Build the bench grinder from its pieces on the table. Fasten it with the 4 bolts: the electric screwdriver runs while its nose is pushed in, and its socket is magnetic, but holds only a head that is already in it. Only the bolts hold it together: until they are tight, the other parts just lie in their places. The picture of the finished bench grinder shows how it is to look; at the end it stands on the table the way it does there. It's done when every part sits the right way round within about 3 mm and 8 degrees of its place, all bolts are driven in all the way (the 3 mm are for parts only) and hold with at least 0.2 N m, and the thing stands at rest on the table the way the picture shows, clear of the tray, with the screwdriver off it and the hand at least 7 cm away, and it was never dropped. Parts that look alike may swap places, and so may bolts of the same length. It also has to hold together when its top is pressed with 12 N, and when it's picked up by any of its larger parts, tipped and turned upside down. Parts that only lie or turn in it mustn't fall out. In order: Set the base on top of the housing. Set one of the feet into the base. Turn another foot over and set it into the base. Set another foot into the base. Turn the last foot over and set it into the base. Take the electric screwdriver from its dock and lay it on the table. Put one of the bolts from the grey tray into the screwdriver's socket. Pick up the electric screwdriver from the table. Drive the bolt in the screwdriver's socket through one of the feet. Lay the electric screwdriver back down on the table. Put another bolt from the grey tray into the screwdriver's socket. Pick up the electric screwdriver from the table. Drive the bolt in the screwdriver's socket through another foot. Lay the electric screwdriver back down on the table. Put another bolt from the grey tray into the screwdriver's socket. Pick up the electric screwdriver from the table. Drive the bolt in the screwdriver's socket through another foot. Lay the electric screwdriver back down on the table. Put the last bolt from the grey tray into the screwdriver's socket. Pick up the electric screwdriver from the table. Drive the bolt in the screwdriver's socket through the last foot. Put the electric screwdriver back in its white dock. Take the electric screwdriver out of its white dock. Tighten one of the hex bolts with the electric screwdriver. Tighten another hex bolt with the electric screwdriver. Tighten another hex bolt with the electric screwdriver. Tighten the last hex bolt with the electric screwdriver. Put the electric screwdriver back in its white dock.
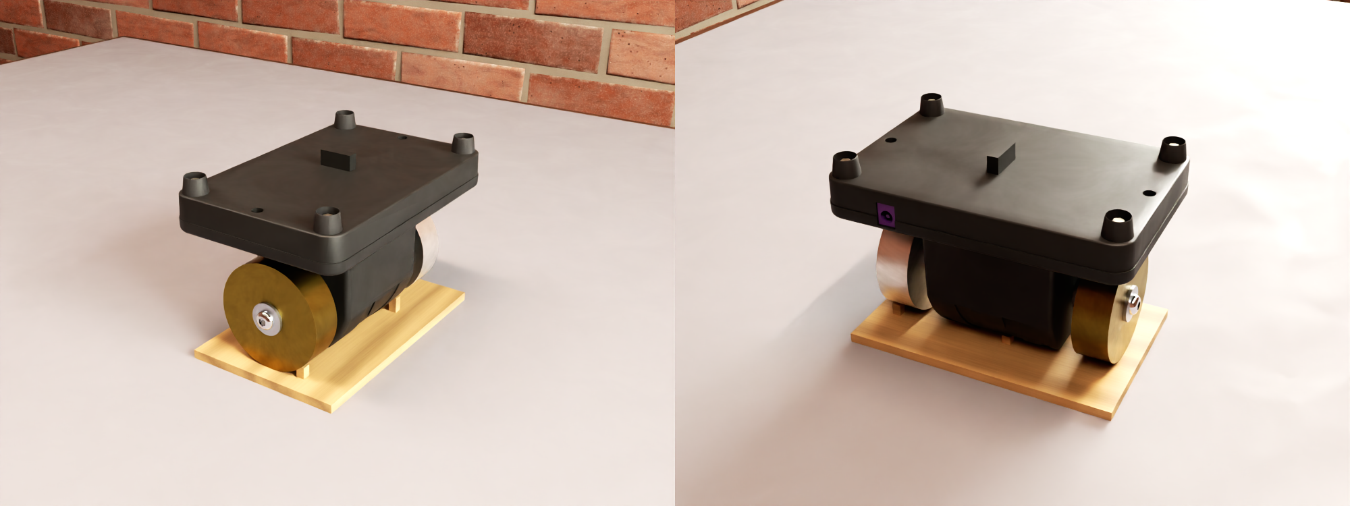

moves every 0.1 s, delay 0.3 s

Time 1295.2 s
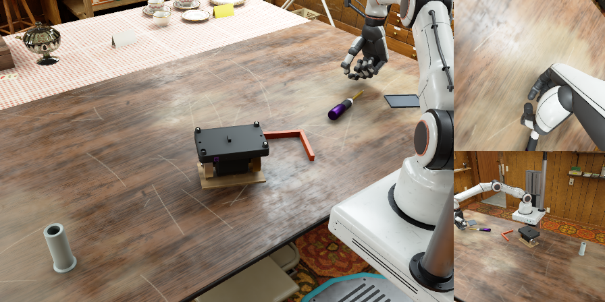C537 R607681600443571459562570536001t525550655i526583657m509562605r486557594l470555584e618588510

R495496494506485507500
R494497494506485507500
R494496493507485507500
R495496494507485507500
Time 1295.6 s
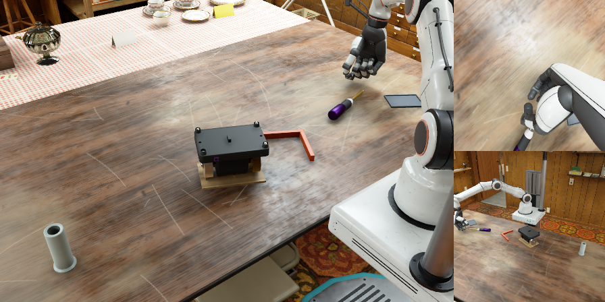C537 R604679597447568450539572557001t525550655i526583657m509562605r486557594l470555584e620584508

R494495493507485506500
R494496493508486506500
R494495493508485506500
R495496493508485506500
